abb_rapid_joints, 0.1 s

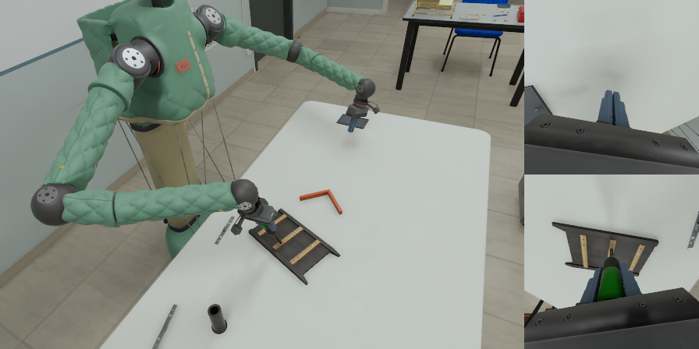R joints 40 69 -53 111 82 -67 -55, 683 -393 155, 14 33 -93, -99 2 -14, 31. L joints 40 54 -50 92 81 -87 4, 737 393 65, -16 -28 -95, -38 -87 32, 2. Torso joints 768. Camera 1069 -1029 1011, -40 65 -65, 88 46 -8
T_ROB_R: MoveAbsJ [40.4,69.1,-53.4,111.4,82.0,-67.3,-55.2], vmax, fine, tool0;
T_ROB_R: g_MoveTo 30.9;
T_ROB_L: MoveAbsJ [40.2,53.6,-50.5,91.7,81.1,-87.5,3.6], vmax, fine, tool0;
T_ROB_L: g_MoveTo 1.6;
Set_torso [768.1];

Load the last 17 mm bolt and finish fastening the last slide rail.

T_ROB_R: MoveAbsJ [40.9,69.5,-53.2,111.7,82.4,-68.3,-55.1], vmax, fine, tool0;
T_ROB_R: g_MoveTo 0.0;
T_ROB_L: MoveAbsJ [39.3,50.2,-49.0,91.5,85.7,-88.7,14.3], vmax, fine, tool0;
T_ROB_L: g_MoveTo 0.0;
